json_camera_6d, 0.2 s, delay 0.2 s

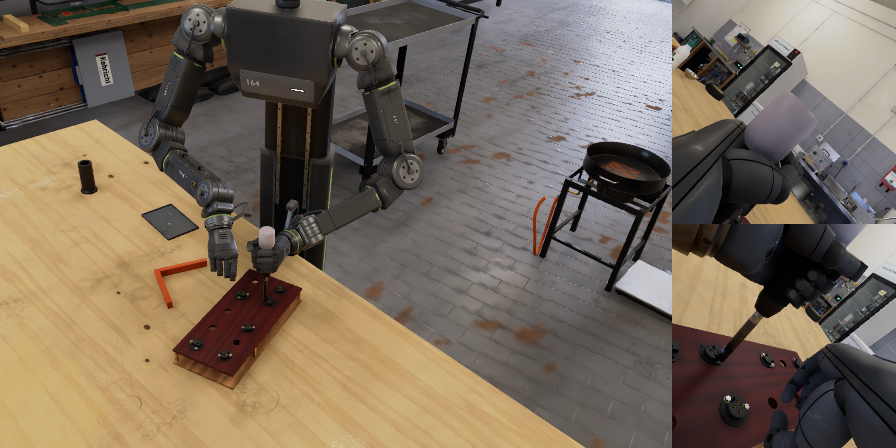R -243 127 1430, 0 94 35, 30 34 -89, 3, tips 14 28 91, 15 51 92, 5 37 62, -8 34 56, -18 32 50. L -202 62 1337, -95 5 -32, -31 -46 83, 0, tips 29 -55 85, 16 -31 58, 5 -29 58, -7 -26 55, -18 -25 53. Base. Camera 1787, 8 -82 -57
{"right": {"position": [-0.243, 0.127, 1.430], "rotation": [0.953, -0.104, 0.286, 0.304, 0.338, -0.891], "gripper": 0.003, "thumb": [0.014, 0.028, 0.091], "index": [0.015, 0.051, 0.092], "middle": [0.005, 0.037, 0.062], "ring": [-0.008, 0.034, 0.056], "little": [-0.018, 0.032, 0.050]}, "left": {"position": [-0.202, 0.062, 1.337], "rotation": [0.107, -0.886, -0.452, -0.307, -0.461, 0.832], "gripper": 0.000, "thumb": [0.029, -0.055, 0.085], "index": [0.016, -0.031, 0.058], "middle": [0.005, -0.029, 0.058], "ring": [-0.007, -0.026, 0.055], "little": [-0.018, -0.025, 0.053]}, "base": [0.000, 0.000, 0.000]}

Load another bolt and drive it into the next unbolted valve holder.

{"right": {"position": [-0.243, 0.127, 1.430], "rotation": [0.953, -0.104, 0.286, 0.304, 0.338, -0.891], "gripper": 0.003, "thumb": [0.014, 0.028, 0.091], "index": [0.015, 0.050, 0.092], "middle": [0.005, 0.037, 0.062], "ring": [-0.008, 0.034, 0.056], "little": [-0.017, 0.032, 0.049]}, "left": {"position": [-0.202, 0.058, 1.334], "rotation": [0.103, -0.886, -0.453, -0.307, -0.461, 0.833], "gripper": 0.000, "thumb": [0.028, -0.060, 0.083], "index": [0.018, -0.040, 0.047], "middle": [0.005, -0.038, 0.049], "ring": [-0.008, -0.034, 0.044], "little": [-0.018, -0.033, 0.038]}, "base": [0.000, 0.000, 0.000]}
